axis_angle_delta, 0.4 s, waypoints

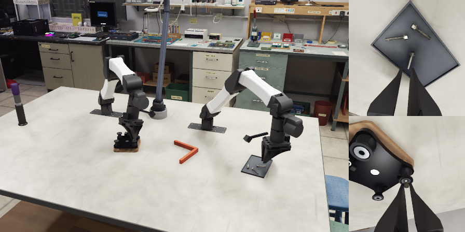R 393 39 68, 37 -7 -93, 21 98 1, 11. L 356 616 43, 1 1 -100, -90 -43 -1, 16. Camera 1578 656 777, -86 -30 -41, -33 94 -1

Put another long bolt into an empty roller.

right position: 0.0 0.0 0.0; gripper: 0.7
left position: -0.4 -0.4 -2.7; rotation: -0.36 0.83 -0.43 0.7; gripper: 1.3
